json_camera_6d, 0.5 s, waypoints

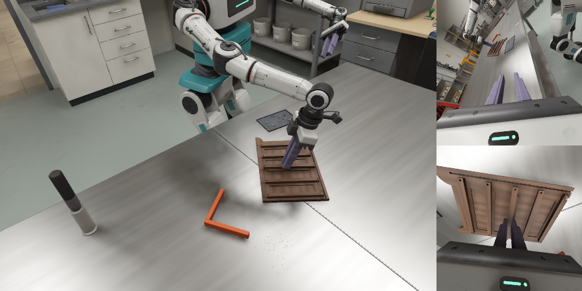R 226 58 947, -20 74 64, -3 65 -76, 11. L 516 -437 1368, -39 86 -34, -48 13 87, 27. Base. Camera 703, -8 -77 -64
{"right": {"position": [0.226, 0.058, 0.947], "rotation": [0.979, 0.175, 0.105, -0.034, 0.649, -0.760], "gripper": 0.011}, "left": {"position": [0.516, -0.437, 1.368], "rotation": [-0.786, -0.502, -0.360, -0.480, 0.128, 0.868], "gripper": 0.027}, "base": [0.000, 0.000, 0.000]}

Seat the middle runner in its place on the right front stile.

{"right": {"position": [0.228, 0.060, 0.948], "rotation": [0.983, 0.155, 0.098, -0.025, 0.646, -0.763], "gripper": 0.000}, "left": {"position": [0.516, -0.437, 1.368], "rotation": [-0.786, -0.501, -0.362, -0.481, 0.126, 0.868], "gripper": 0.027}, "base": [0.000, 0.000, 0.000]}
